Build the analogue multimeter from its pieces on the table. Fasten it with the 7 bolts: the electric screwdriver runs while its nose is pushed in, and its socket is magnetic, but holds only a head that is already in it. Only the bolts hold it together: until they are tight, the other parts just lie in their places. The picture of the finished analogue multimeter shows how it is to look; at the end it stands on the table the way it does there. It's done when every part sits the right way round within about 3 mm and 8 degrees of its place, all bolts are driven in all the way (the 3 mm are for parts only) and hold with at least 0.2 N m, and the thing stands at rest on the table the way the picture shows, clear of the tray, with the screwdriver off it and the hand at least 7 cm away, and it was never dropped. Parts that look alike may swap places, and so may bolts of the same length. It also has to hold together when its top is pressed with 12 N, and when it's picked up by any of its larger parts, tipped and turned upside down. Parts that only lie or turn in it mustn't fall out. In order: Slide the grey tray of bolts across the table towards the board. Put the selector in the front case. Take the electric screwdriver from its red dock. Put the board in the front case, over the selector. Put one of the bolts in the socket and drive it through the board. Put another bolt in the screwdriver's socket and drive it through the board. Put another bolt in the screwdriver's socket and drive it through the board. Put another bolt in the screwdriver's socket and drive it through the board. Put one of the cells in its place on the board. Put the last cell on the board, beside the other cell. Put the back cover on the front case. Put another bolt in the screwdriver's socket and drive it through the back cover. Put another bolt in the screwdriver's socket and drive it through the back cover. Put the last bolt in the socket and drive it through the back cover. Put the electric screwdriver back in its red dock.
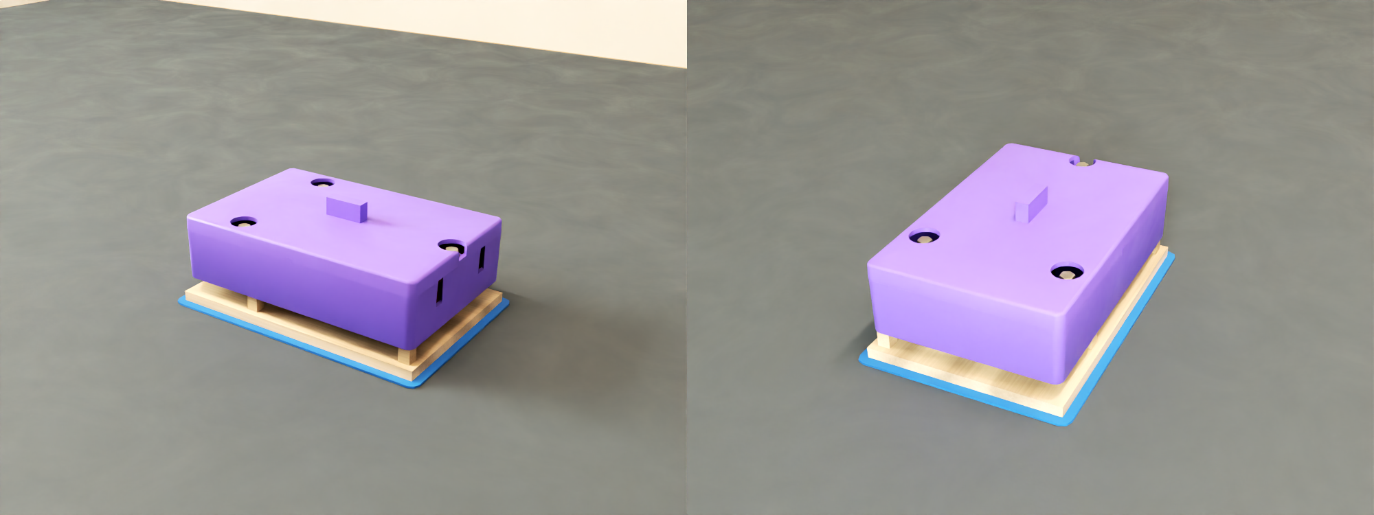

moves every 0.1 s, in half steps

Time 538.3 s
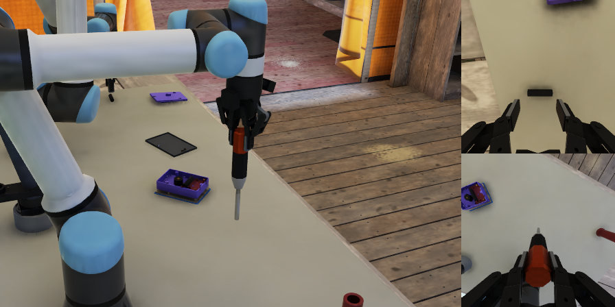C527 R511642547500600501576500434033 L396705786500600500532500405058

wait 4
L501504498
L502514496
L500522496
L498524495
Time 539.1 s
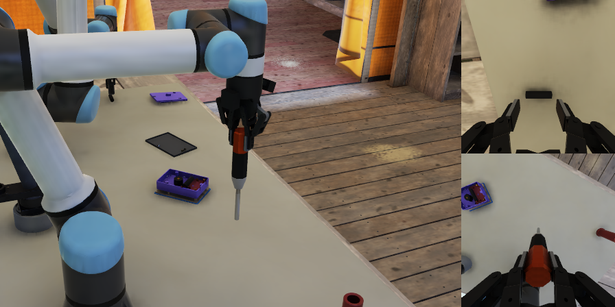C527 R511642547500600501576500434033 L396708786500600500532500405058

L499522497
L499520497
L500516500
L500514500
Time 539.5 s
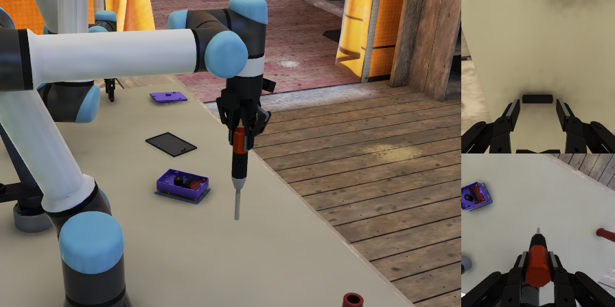C527 R511642547500600501576500434033 L395712785500600500532500405058

L500510500
L499506502
L499504502
hold
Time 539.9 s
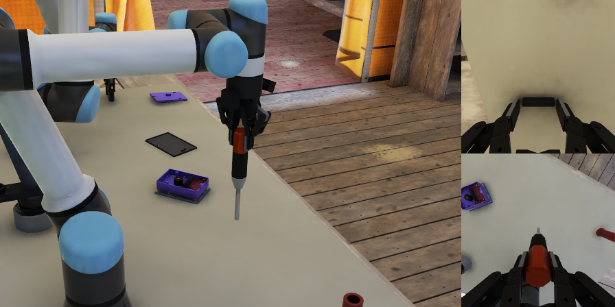C527 R511642547500600501576500434033 L395714785500600500532500405058

hold
L500500500500500500486
hold
hold
hold
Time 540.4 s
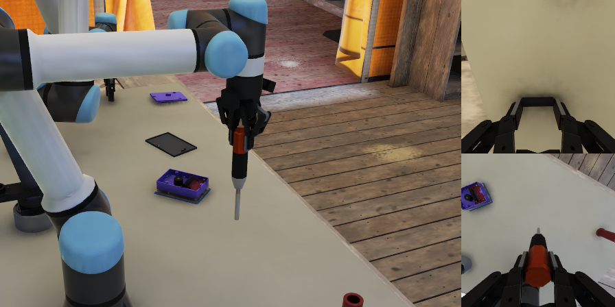C527 R511642547500600501576500434033 L395714785500600500532500405049

hold
L500500500500500500493
hold
hold
hold
hold
L500500500500500500504
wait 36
L500498500
L500486500
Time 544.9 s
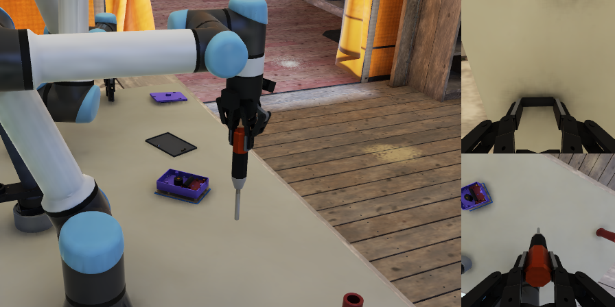C527 R511642547500600501576500434033 L395714785500600500532500405049

L501472498500502500500
L508460488500514500500
L515456476500528500500
L521460463500534500500
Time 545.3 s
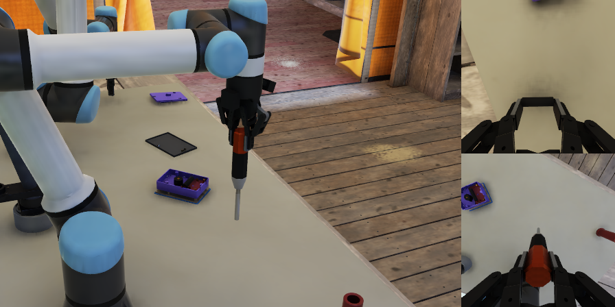C527 R511642547500600500576500434033 L397706783501600501521500402049

L527472451500536500500
L528482442499538502500
L530488439497538501500
L531492441498538499500
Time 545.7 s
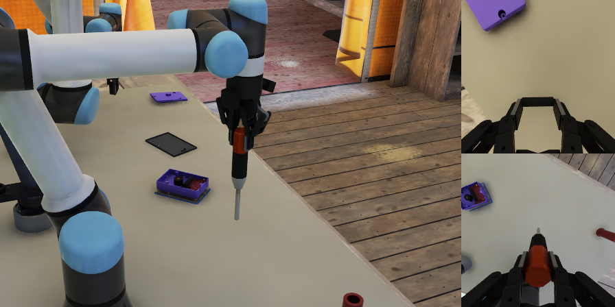C527 R511642547500600500576500434033 L403701771500600501493501400049

L530496443498538499500
L530496443500538500500
L531496441500538500500
L531496441498536499500
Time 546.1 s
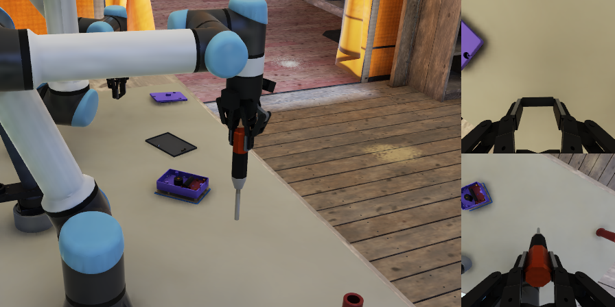C527 R511642547500600500576500434033 L409701758500600501465501406049

L530496439498536499500
L531496441498538499500
L532496442500538500500
L531498441498536499500
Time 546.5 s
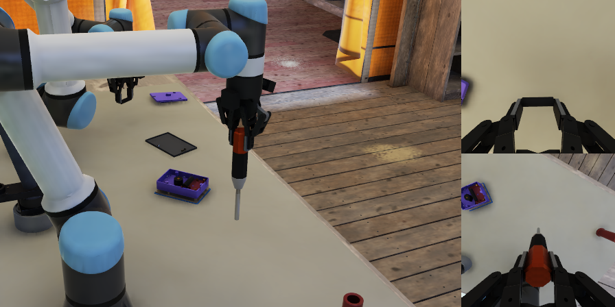C527 R511642547500600500576500434033 L416700745500600501440501420049

L532498438498538499500
L531498440498538499500
L529496441500536500500
L530496439498538499500
